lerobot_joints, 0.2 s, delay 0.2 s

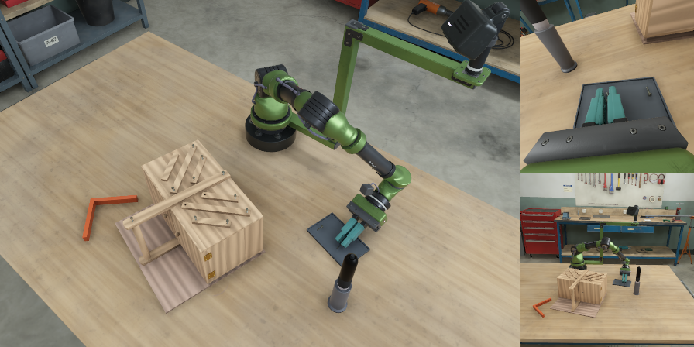R joints -56 64 42 96 -139 121 -70, 214 412 781, 88 -14 -45, -16 -99 0, 10. Camera 813 622 1745, -50 -41 -76, -63 77 0
{"j1.pos": -56.2, "j2.pos": 64.5, "j3.pos": 42.3, "j4.pos": 96.5, "j5.pos": -138.8, "j6.pos": 121.2, "j7.pos": -70.1, "grip.pos": 10}

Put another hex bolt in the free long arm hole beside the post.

{"j1.pos": -56.3, "j2.pos": 64.2, "j3.pos": 42.4, "j4.pos": 96.4, "j5.pos": -138.5, "j6.pos": 121.3, "j7.pos": -70.3, "grip.pos": 0}
